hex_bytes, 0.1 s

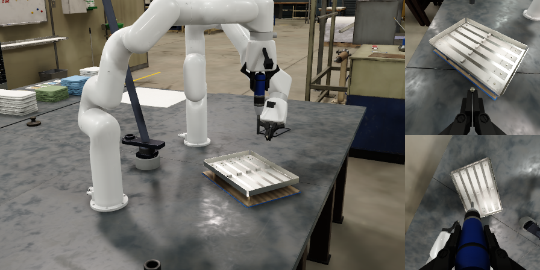R 195 306 1448, -1 100 -1, -99 -1 -15, 38. L 260 543 1605, -29 70 -66, -92 -1 40, 2. Camera 1432, 0 32 95, 100 1 0

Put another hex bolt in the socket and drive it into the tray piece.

800800800800800800FCA8BE7C989E756904865FFF
